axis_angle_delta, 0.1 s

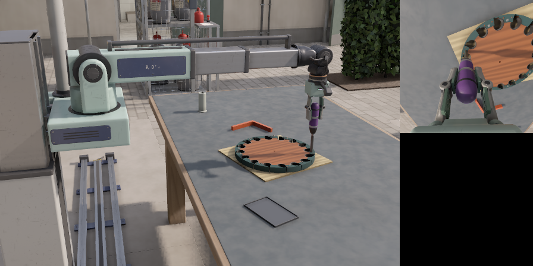R 848 58 181, 1 1 -100, -100 1 -1, 32. Base. Camera 83 -1375 728, 21 91 -37, 97 -22 -1

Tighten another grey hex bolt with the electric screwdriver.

position: 0.0 0.0 0.4; rotation: 0.00 0.99 -0.14 0.2; gripper: 2.2
base: 0.0 0.0 0.0
